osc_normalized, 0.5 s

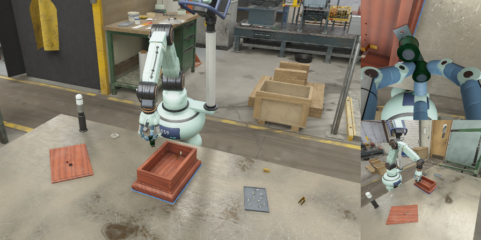R 431 97 157, -17 -6 -98, -22 -97 9, 16, tips 0 -17 146, 15 9 146, -13 7 145. Base. Camera 1579 724 907, -82 -34 -45, -39 92 2

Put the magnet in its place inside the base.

[0.411, 0.357, -0.020, -0.035, -0.061, 0.820, 0.98, 0.000, 0.000, 0.000, 0.002, -0.010, 0.000, -0.009, 0.010, 0.009, 0.000, 0.000, 0.000]
